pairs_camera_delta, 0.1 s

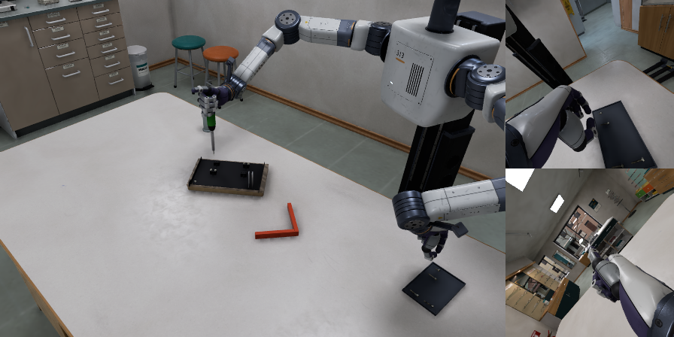R -126 -197 1218, 22 53 -82, -98 10 -20, 0, tips 54 100 78, 23 34 62, 5 29 64, -11 31 69, -28 42 75. L 475 227 1009, 17 88 43, -71 42 -57, 1, tips 17 -35 106, 19 -59 108, 6 -43 74, -10 -40 66, -21 -39 60. Base. Camera 856, 0 -81 -59

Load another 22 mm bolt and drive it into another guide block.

R: position x=+1 y=+16 z=+12 rotation rx=+0.3 ry=+0.2 rz=+0.5 thumb thumb_x=+0 thumb_y=+0 thumb_z=+0 index index_x=-1 index_y=+1 index_z=+0 middle middle_x=+0 middle_y=+4 middle_z=-5 ring ring_x=+0 ring_y=+2 ring_z=-3 little little_x=+0 little_y=+1 little_z=+0 | L: position x=+1 y=+24 z=+18 rotation rx=+0.0 ry=-0.1 rz=+0.1 grip=-1 thumb thumb_x=+0 thumb_y=-1 thumb_z=-1 middle middle_x=+0 middle_y=+0 middle_z=+0 ring ring_x=+0 ring_y=+0 ring_z=+1 little little_x=+0 little_y=+0 little_z=+0
